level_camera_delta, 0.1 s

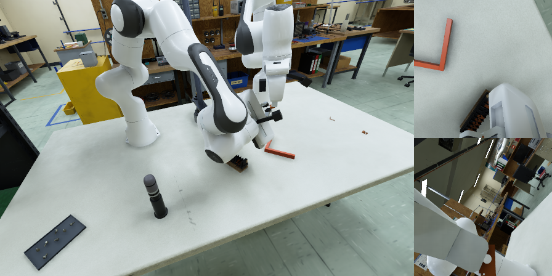R 194 338 631, 71 -20 67, 45 86 -22, 12. L 216 311 618, 6 99 -13, -26 -11 -96, 1. Camera 1360, -4 59 81, 100 7 0

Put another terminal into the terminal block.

R500500500500500500488 L500500500500500500499
